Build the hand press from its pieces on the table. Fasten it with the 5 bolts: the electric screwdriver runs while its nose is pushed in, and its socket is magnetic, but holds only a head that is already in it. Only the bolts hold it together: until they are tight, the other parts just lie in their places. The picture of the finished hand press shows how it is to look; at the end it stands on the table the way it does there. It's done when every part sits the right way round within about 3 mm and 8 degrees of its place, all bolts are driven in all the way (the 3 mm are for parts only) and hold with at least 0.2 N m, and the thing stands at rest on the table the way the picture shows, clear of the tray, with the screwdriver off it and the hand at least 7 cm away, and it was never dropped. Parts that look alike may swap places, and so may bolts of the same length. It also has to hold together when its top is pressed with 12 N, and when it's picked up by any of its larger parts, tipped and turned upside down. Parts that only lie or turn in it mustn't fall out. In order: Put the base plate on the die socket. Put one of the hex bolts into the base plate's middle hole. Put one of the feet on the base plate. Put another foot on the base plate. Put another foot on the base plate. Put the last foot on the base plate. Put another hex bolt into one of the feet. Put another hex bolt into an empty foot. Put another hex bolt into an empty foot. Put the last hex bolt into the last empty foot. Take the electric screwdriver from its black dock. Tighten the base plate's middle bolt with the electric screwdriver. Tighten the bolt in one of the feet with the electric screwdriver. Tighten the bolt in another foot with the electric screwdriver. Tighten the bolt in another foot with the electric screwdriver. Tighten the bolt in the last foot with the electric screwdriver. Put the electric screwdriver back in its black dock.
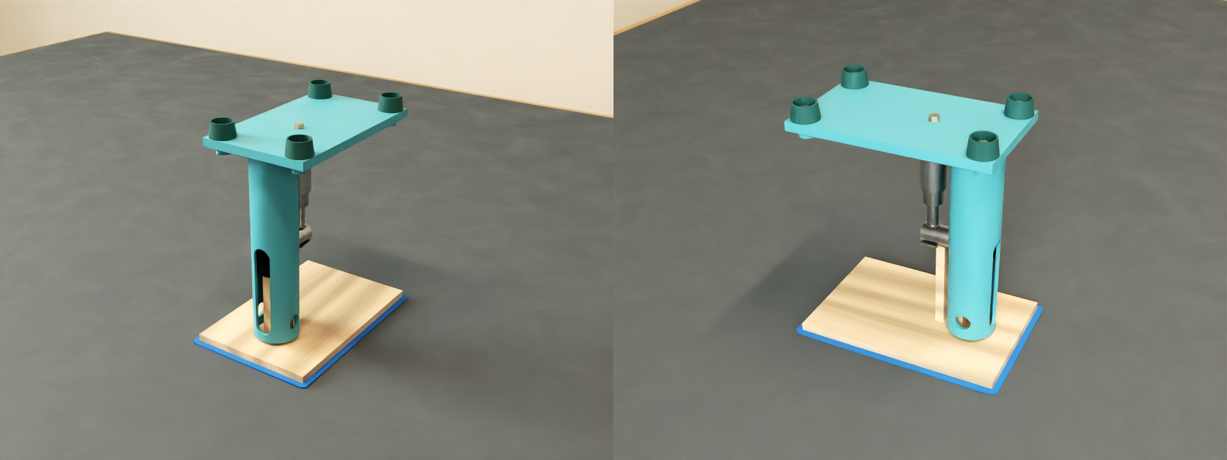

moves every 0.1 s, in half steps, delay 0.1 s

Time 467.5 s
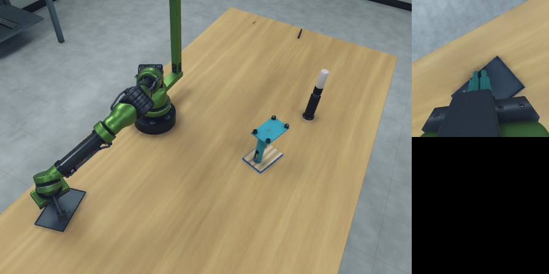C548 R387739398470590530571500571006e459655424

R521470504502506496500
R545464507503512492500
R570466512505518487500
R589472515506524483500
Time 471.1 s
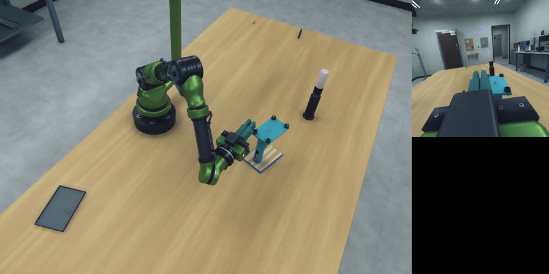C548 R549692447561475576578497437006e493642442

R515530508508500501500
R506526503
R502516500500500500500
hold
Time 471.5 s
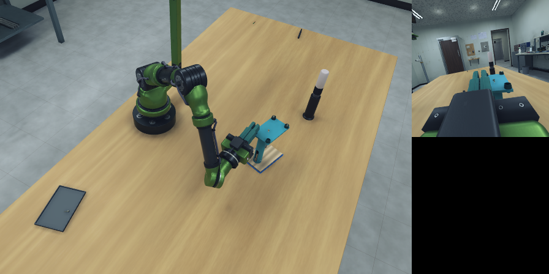C548 R551698448561473575578499437006e496647440

hold
hold
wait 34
R500502500502500502500
R500502500504500502500
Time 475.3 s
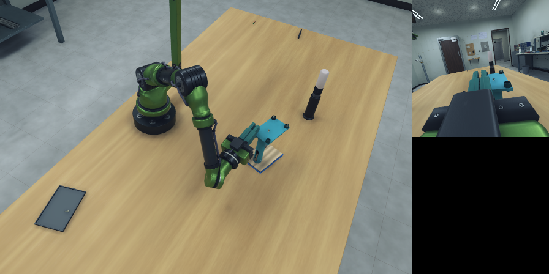C548 R551698447561473575578500437006e496647440

hold
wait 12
R500502500
R500506500
R500508500
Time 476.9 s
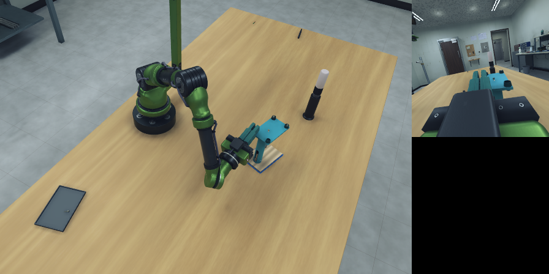C548 R551698448561472574578501437006e496648439

hold
hold
hold
hold
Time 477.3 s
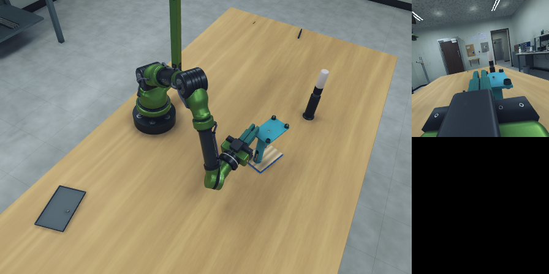C548 R551699448561472574578501437006e496648439

hold
hold
hold
hold
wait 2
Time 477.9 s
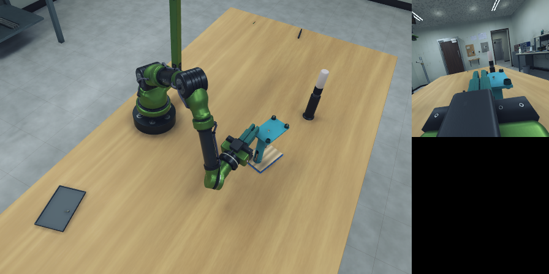C548 R551699448561472574578501437006e496648439

hold
hold
hold
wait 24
R500500500500500500514
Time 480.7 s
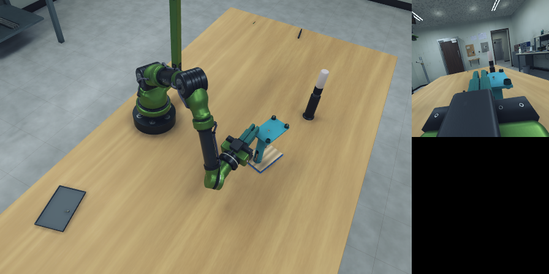C548 R551699448561472574578501437006e496648439

R500500500500500500508
hold
hold
hold
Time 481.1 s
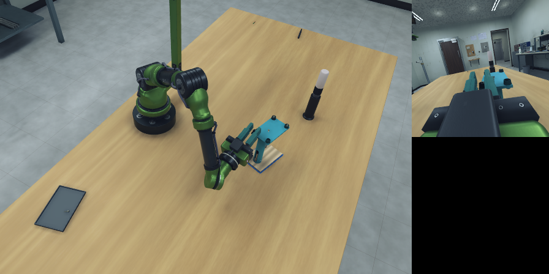C548 R551699448561472574578501437020e496648439

hold
hold
hold
hold
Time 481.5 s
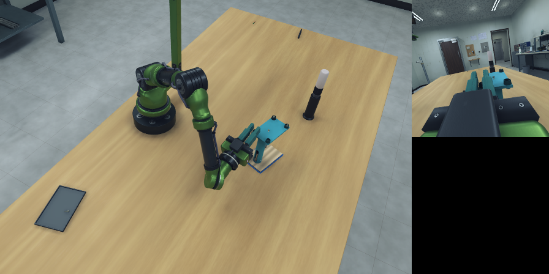C548 R551699448561472574578501437014e496648439

hold
hold
hold
hold
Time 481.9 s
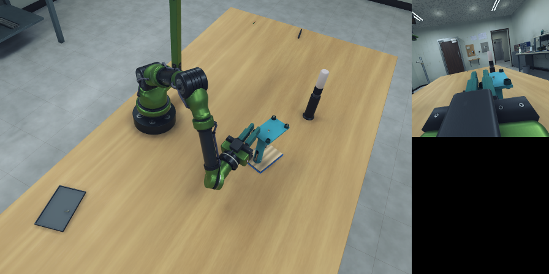C548 R551699448561472574578501437014e496648439

hold
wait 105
R500498500
R500490500
R496482498500500502503
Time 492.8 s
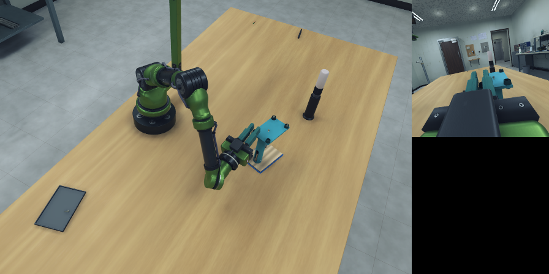C548 R551699448561472574578501437014e496648439

R479478490497504506500
R457482481493506511500
R432500474490508517495
R416518470489510522500
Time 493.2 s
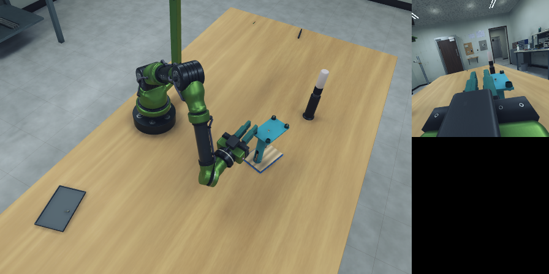C548 R544695445565478573575504434017e491641441

R411524464487512524500
R411524460487512524505e455480495
R409524461487512524500
R405524463487512524500
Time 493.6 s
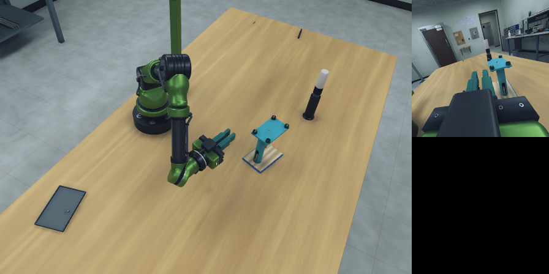C548 R525700437573497568568510427012e481636441

R405524465487510524500
R407524465487510524500
R407522463487512524500
R405522461487512526500
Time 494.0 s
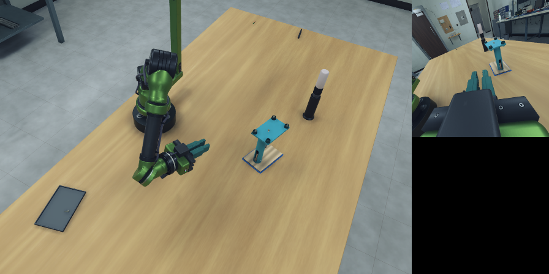C548 R504705429578517560559514420012e474634440

R403524461489512526500
R402524459489512524500
R403526461487512524500
R405526463487512524500
